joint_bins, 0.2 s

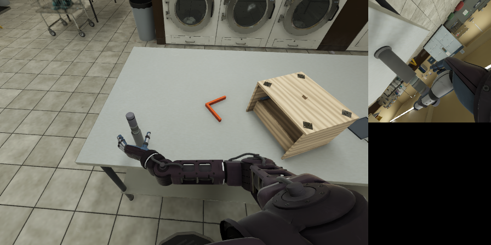R joints 25 30 -67 101 -49 -40 -5, 525 -29 144, 96 -27 -8, 25 96 -14, 81, tips 13 -10 103, 17 90 104, 4 90 105, -11 90 103, -24 88 86. Torso joints 734. Base. Head -26 51. Camera 119 -35 689, 56 -27 -78, -44 -90 0

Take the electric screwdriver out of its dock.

128 128 128 128 128 128 128 255 128 128 128 128 128 128 128 128 128 128 128 128 128 128 128 128 128 128 128 128 128
